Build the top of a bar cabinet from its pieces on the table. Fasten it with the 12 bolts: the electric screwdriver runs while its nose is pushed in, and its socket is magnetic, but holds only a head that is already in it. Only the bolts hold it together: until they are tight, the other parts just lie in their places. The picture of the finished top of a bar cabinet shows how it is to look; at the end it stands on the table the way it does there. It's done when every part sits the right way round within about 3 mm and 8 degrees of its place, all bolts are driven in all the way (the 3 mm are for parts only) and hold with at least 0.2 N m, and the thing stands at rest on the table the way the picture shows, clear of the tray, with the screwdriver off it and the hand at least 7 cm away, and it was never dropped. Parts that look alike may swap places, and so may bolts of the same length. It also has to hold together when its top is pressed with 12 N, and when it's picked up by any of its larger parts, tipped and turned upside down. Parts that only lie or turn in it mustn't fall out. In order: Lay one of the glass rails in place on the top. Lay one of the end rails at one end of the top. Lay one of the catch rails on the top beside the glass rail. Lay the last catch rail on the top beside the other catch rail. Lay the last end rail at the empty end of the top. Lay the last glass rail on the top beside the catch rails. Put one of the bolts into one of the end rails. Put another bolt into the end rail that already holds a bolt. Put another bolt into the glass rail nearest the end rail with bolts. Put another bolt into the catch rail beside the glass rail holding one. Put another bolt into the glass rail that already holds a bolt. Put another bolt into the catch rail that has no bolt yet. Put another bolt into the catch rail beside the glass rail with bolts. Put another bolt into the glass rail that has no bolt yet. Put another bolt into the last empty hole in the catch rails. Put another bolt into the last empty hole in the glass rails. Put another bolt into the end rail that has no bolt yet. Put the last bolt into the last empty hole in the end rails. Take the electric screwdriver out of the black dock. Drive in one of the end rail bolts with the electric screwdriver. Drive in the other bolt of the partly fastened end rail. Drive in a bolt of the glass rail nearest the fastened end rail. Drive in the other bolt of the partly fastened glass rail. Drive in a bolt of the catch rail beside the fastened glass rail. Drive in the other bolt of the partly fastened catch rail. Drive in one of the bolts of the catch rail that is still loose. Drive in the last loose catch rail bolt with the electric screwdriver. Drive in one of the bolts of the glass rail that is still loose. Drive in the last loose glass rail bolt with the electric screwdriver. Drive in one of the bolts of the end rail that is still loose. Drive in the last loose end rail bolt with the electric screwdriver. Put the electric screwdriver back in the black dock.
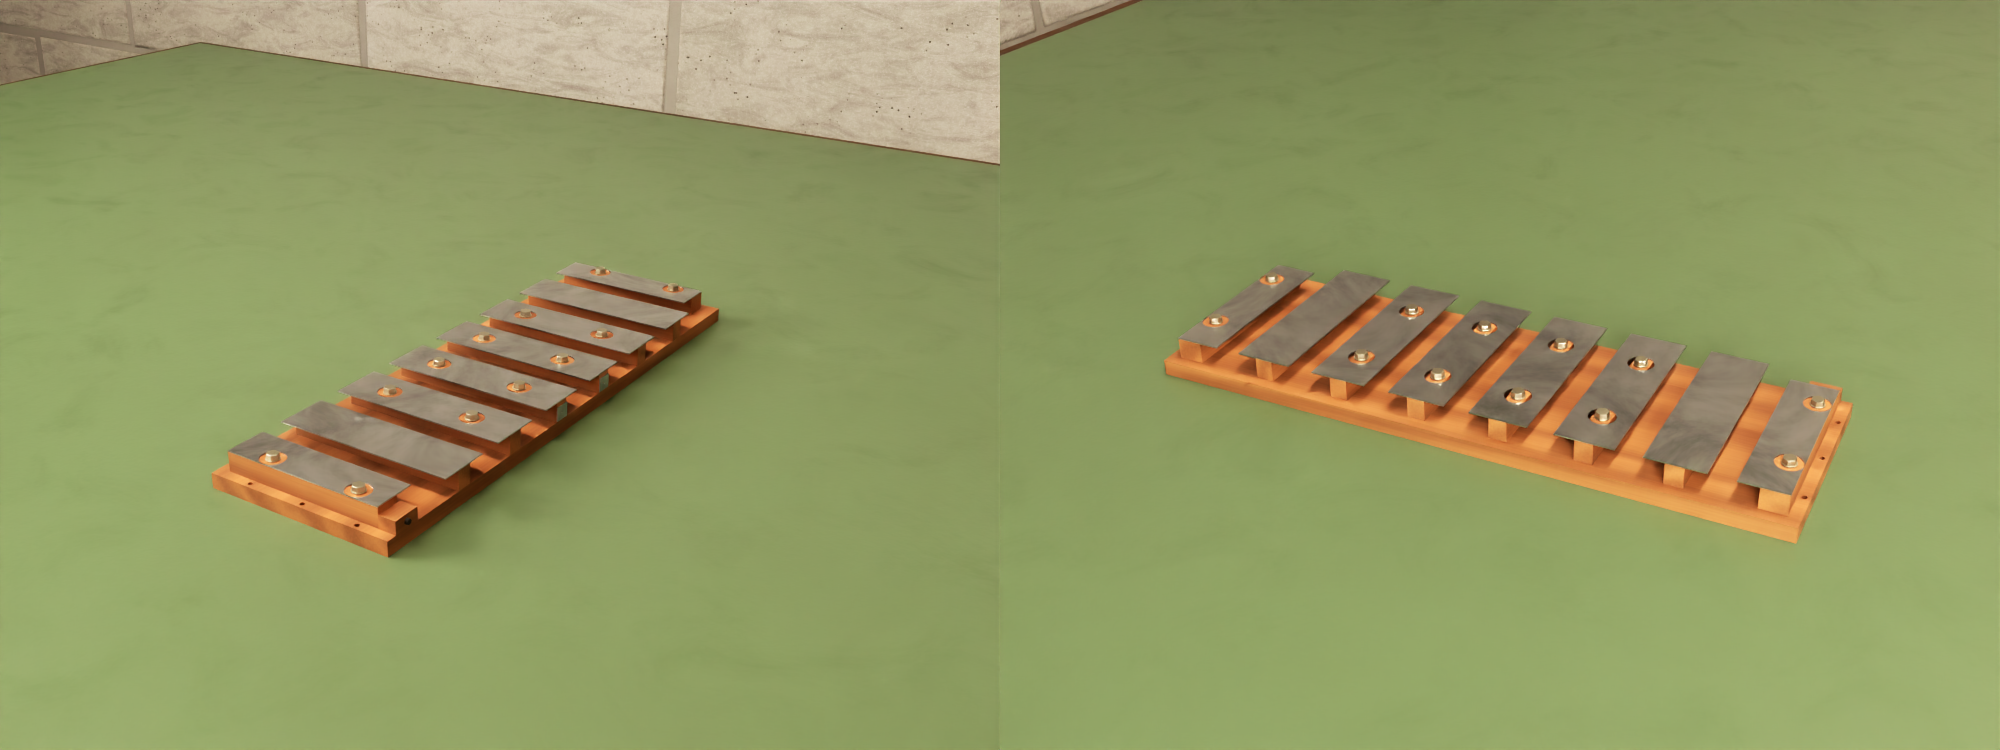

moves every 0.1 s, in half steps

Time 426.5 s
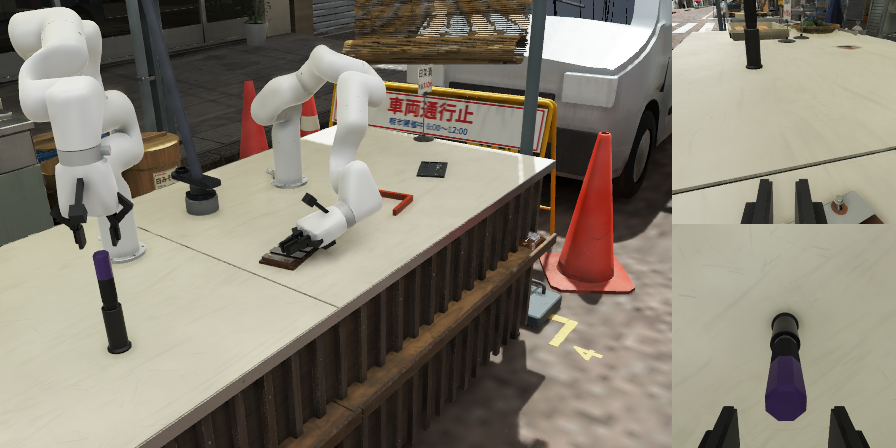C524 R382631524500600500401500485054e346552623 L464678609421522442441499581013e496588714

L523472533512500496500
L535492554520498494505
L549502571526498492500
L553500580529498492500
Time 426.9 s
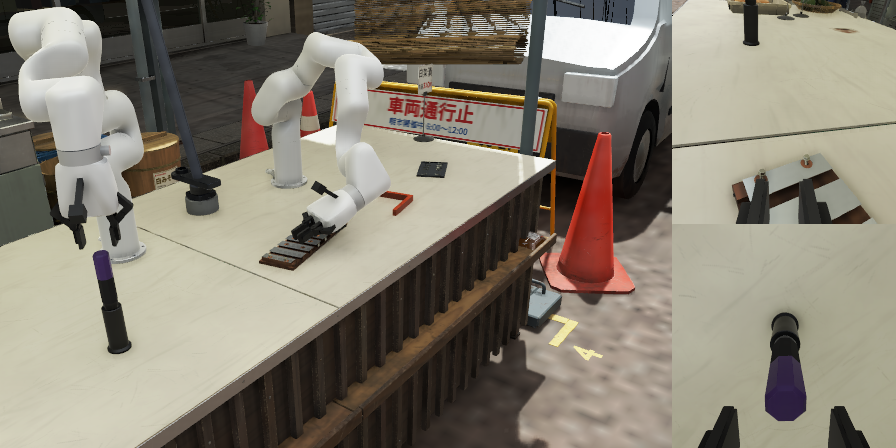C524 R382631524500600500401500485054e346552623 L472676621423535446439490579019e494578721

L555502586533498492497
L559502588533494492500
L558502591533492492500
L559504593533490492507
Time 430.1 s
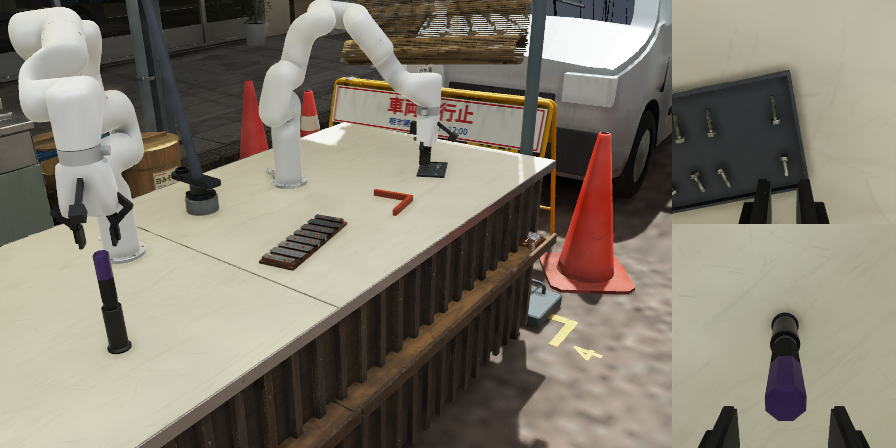C524 R382631524500600500401500485054e346552623 L571679773496600497463496407015e486559756

L540520558507470493500
L525530536504480495500
L512528518502490496500
L507520503e515510490
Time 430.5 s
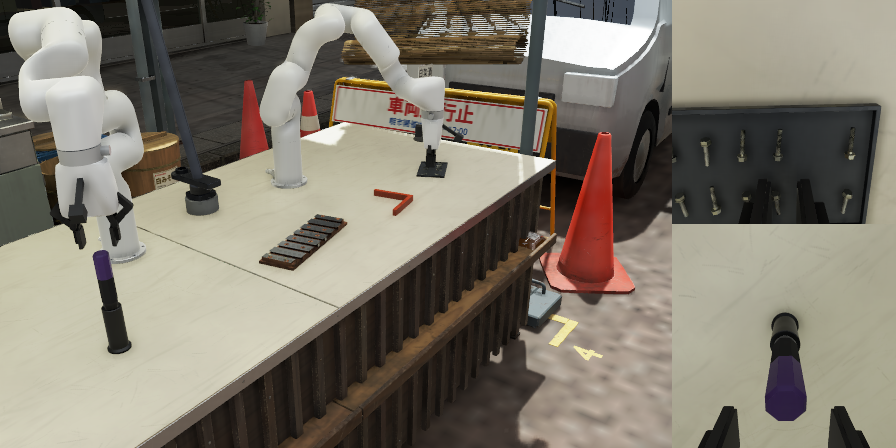C524 R382631524500600500401500485054e346552623 L576684779499600500475499403015e493563756

hold
hold
L499500498
hold
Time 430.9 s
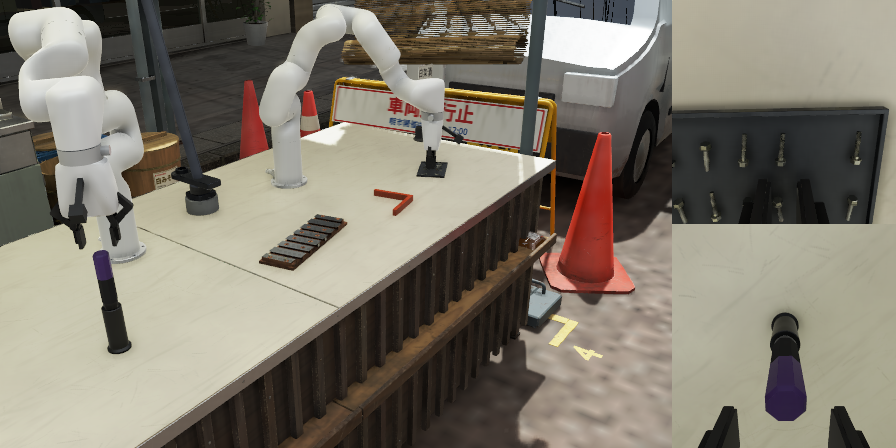C524 R382631524500600500401500485054e346552623 L576685780500600500475500403015e494564755

hold
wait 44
L501502502500496500500
L502502503500490500500
L503506505500486500500
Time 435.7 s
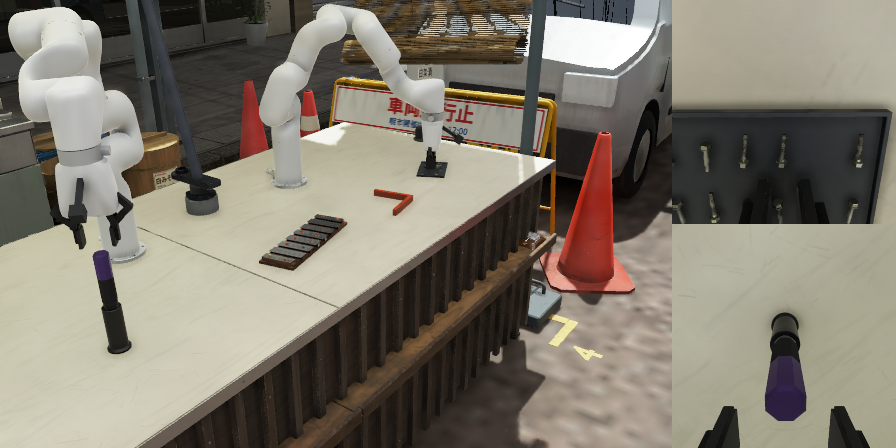C524 R382631524500600500401500485054e346552623 L576686780500600500478500402015e494564754

L505508507500484500500
L502510506500488500500
L501508504
L500508500
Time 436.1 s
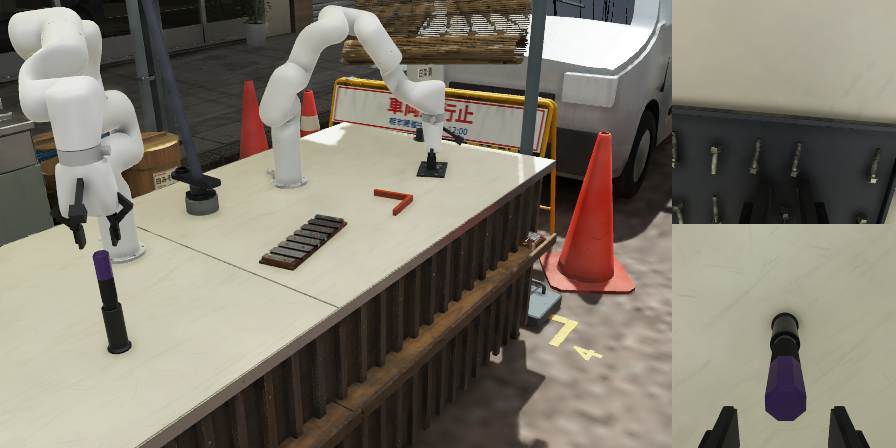C524 R382631524500600500401500485054e346552623 L576687781500600500486500401015e496565754

L500506500
L500502500
hold
hold
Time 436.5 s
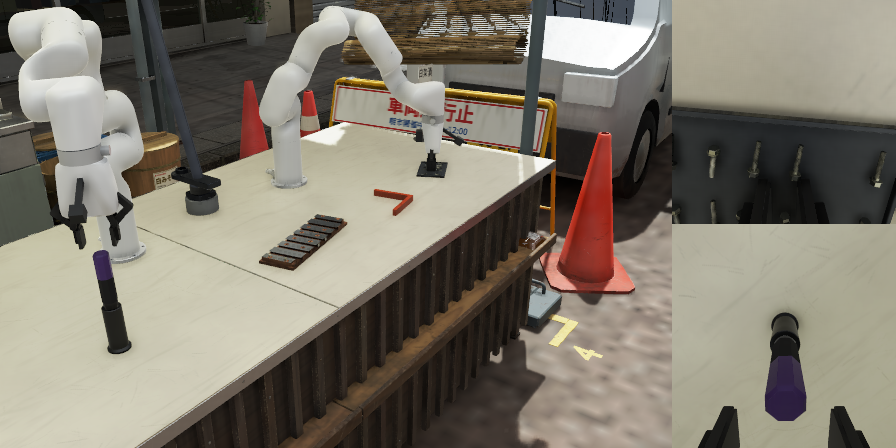C524 R382631524500600500401500485054e346552623 L576688781500600500486500401015e496565754

L500500500500500500485
hold
hold
hold
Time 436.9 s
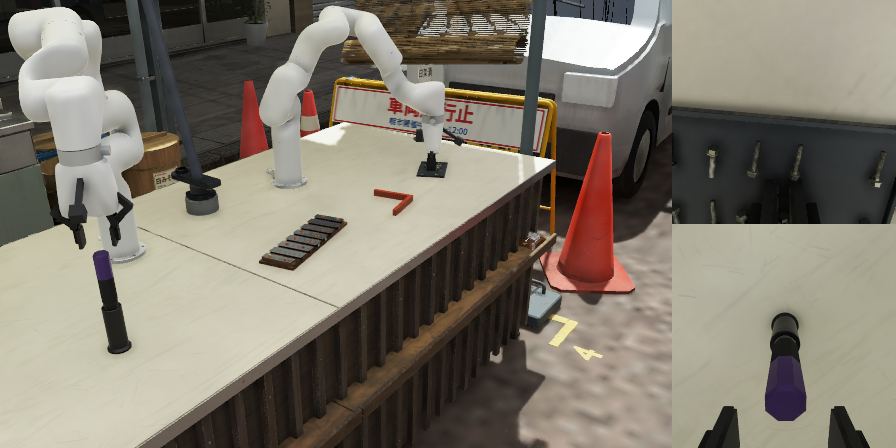C524 R382631524500600500401500485054e346552623 L576688781500600500486500401007e496565754

hold
hold
hold
hold
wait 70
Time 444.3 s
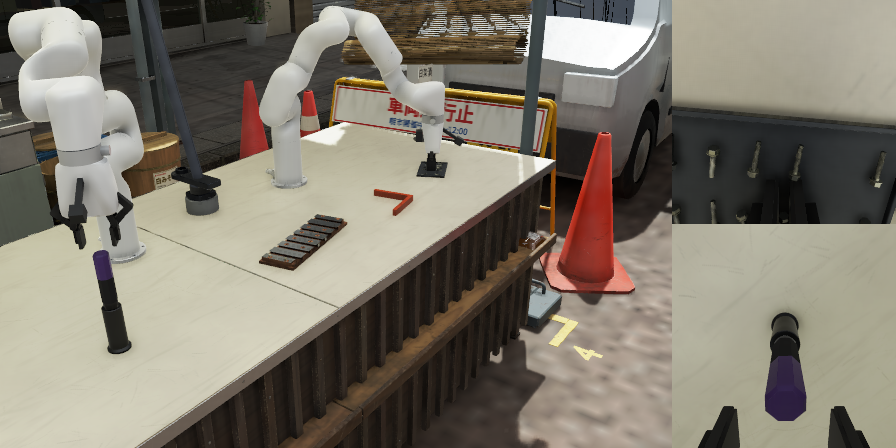C524 R382631524500600500401500485054e346552623 L576688781500600500486500401006e496565754

L501484497
L499462496500502500500
L494452487499508503500
L479464476497516507500
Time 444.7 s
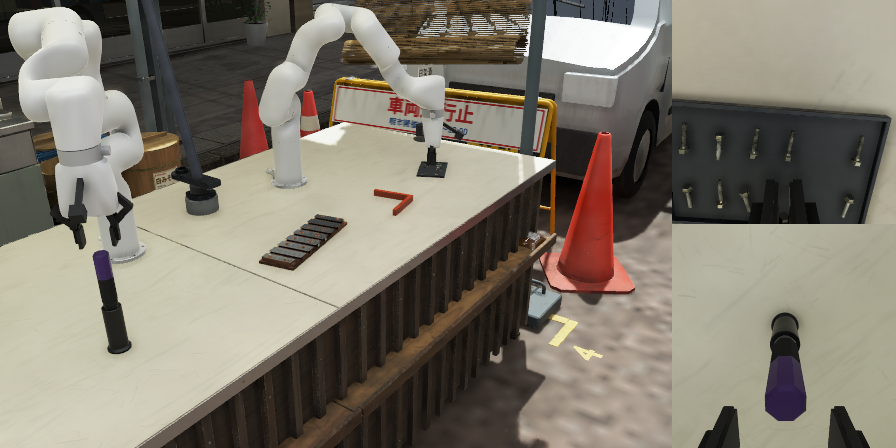C524 R382631524500600500401500485054e346552623 L576682780500600500484500401006e492563755

L461480451492530510500
L448490431490540514500
L440496420489546515500
L438498417489548515500
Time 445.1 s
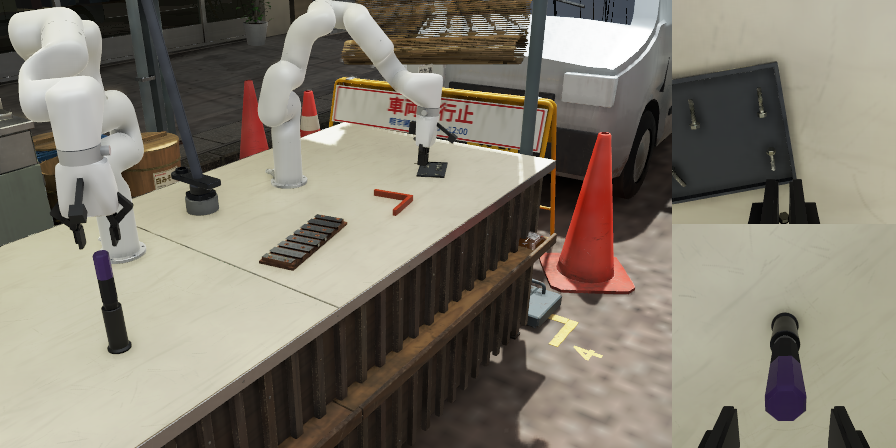C524 R382631524500600500401500485054e346552623 L566679767490599495459491409006e485559755

L436498418486548515500
L434498415483546514500
L436498418483544514500
L437498415483546514500
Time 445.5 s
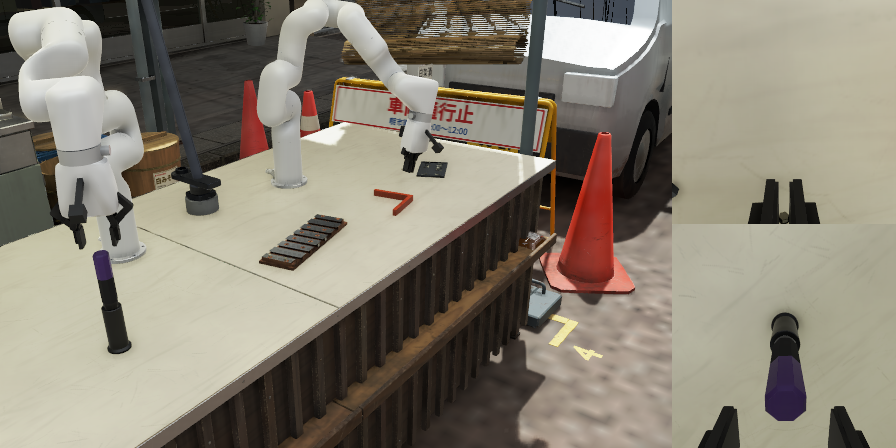C524 R382631524500600500401500485054e346552623 L552678749478597489432477430006e480556755

L435496413482546512500
L437494419481542511500
L436494418478542510500
L433498413476542511500
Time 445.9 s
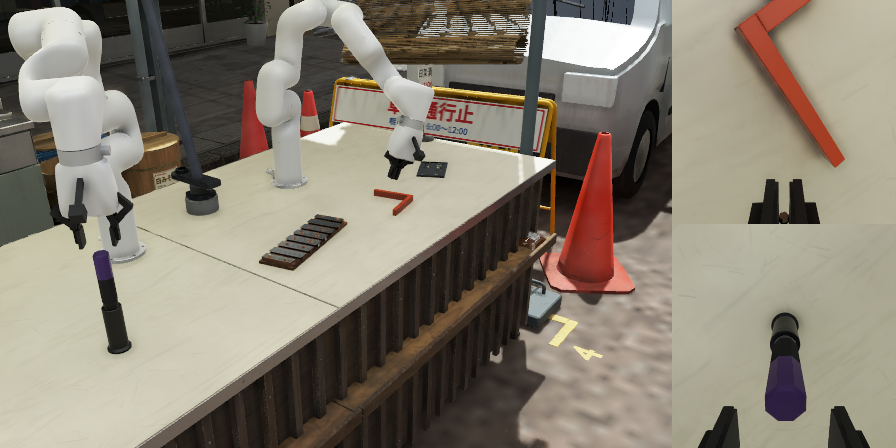C524 R382631524500600500401500485054e346552623 L538678730465593485416462461006e476555753

L436496418476540511500
L434494419476540511500
L434496419475538510500
L437498419474536511500
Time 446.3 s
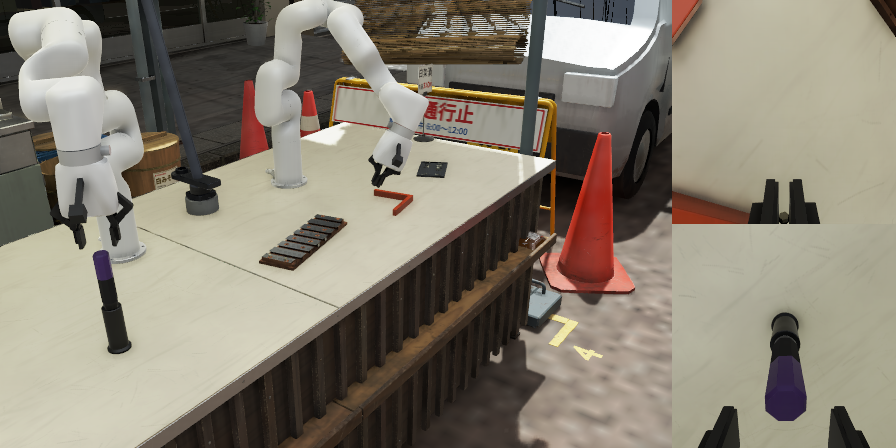C524 R382631524500600500401500485054e346552623 L524677713454587482412452495006e475555751

L433498417471536510500
L436496418471536510500
L438496417470534509500
L435496413470532509500
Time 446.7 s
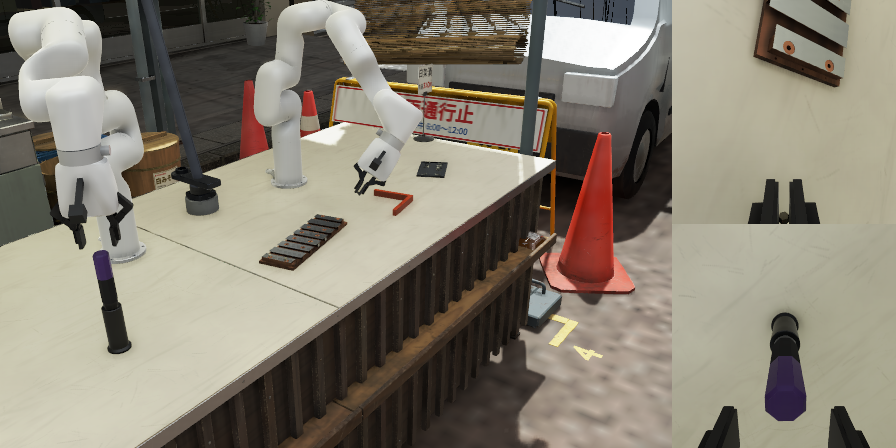C524 R382631524500600500401500485054e346552623 L509676695442578479420448529006e476556747

L439494418470530509500
L438496417468530510500
L438498417465528509500
L436500418465526509500
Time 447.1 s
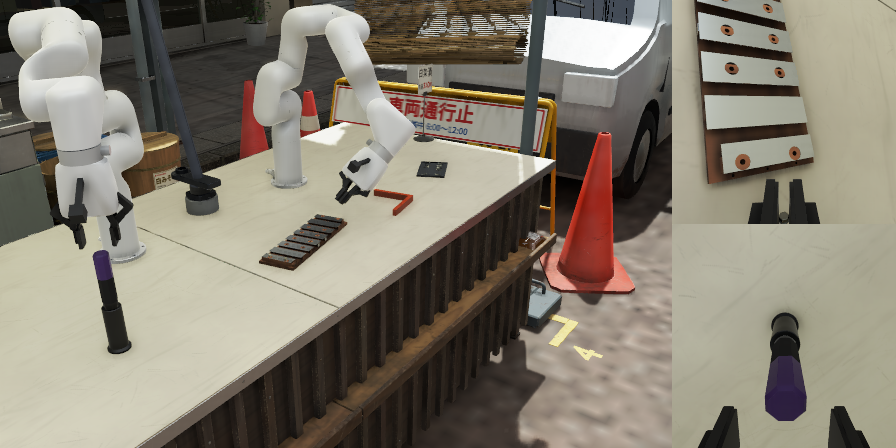C524 R382631524500600500401500485054e346552623 L496675677432569476433454557006e479559742

L436500418465524509500
L438496417465522509500
L439496418465520509500
L439496418464518511500
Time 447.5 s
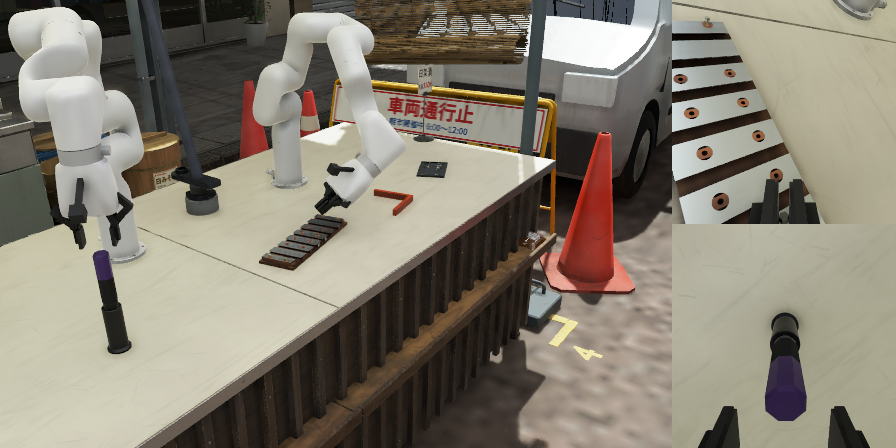C524 R382631524500600500401500485054e346552623 L482675659423557473448467579006e484563735

L439498418464516511500
L437498415462514509500e518532459
L439496418464512508500
L442498423467510508500
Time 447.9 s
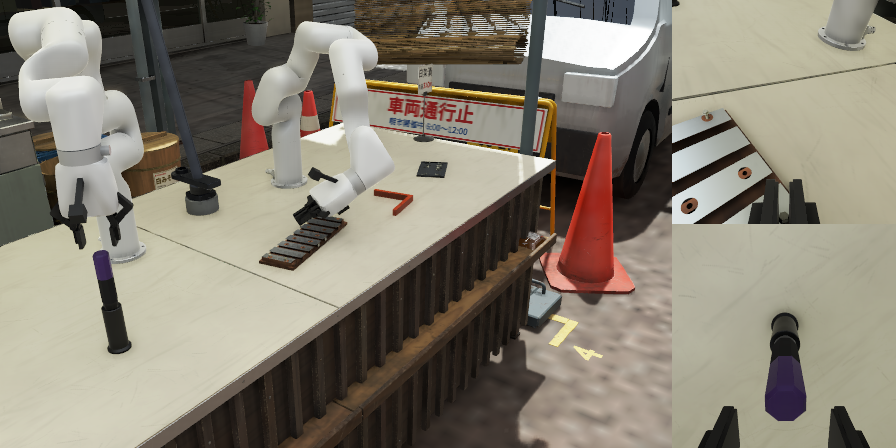C524 R382631524500600500401500485054e346552623 L468674641415543469460487591006e488570726

L458508439473506507500
L469518458480504506500
L486522480489500502500
L494520492
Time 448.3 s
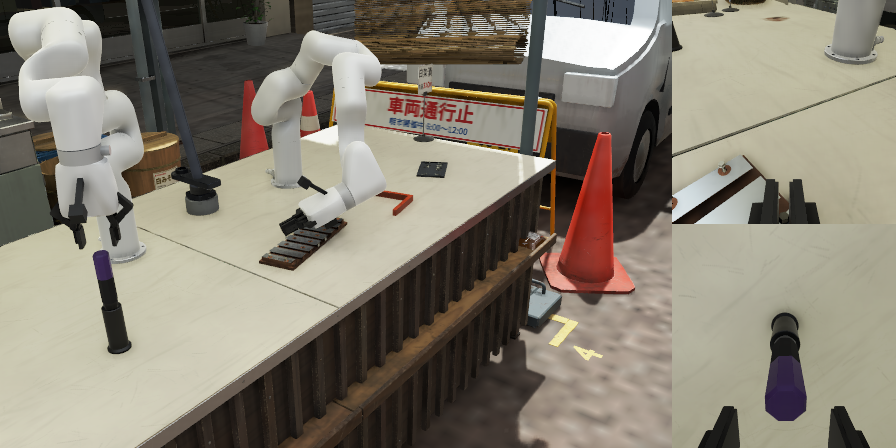C524 R382631524500600500401500485054e346552623 L461677631412534467464499593006e492577721

L501512497
hold
L501502502
hold
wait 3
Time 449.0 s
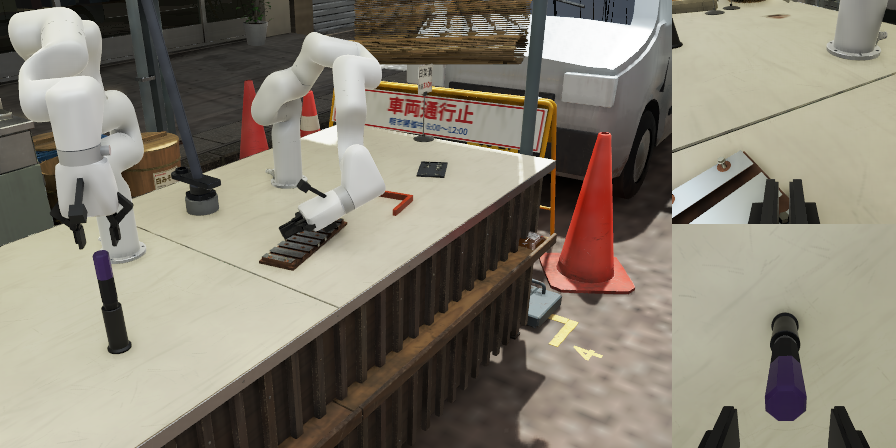C524 R382631524500600500401500485054e346552623 L461678631413535466464500593006e493578720

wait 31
L500502500
L500504500
L500504500
L502504499
